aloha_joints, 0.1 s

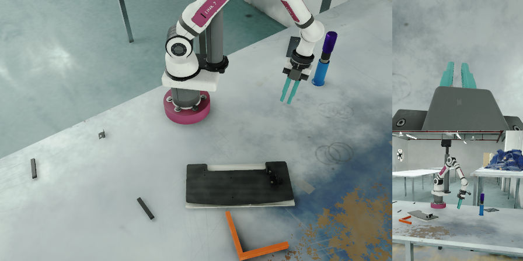R joints -100 36 108 -26 55 107, -27 347 71, 17 -15 -97, -24 -96 10, 13. Camera 812 264 857, -63 -18 -76, -21 98 -6
[-1.749, 0.625, 1.882, -0.453, 0.960, 1.875, 0.16]

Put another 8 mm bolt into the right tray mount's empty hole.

[-1.879, 0.626, 1.881, -0.434, 0.969, 1.823, 0.16]
